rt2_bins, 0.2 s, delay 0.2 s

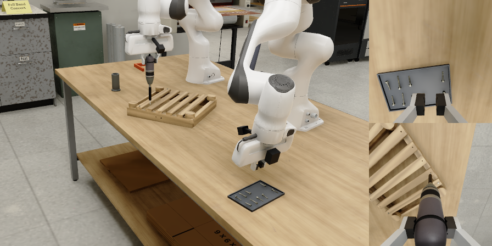R 563 39 256, 0 0 -100, 100 0 0, 35. L 531 693 83, -2 -22 -98, -100 -3 3, 14. Camera 1286 1488 658, -49 -79 -38, -86 52 3

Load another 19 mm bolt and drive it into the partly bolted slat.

0 128 128 128 128 128 128 255 130 139 120 138 128 129 212
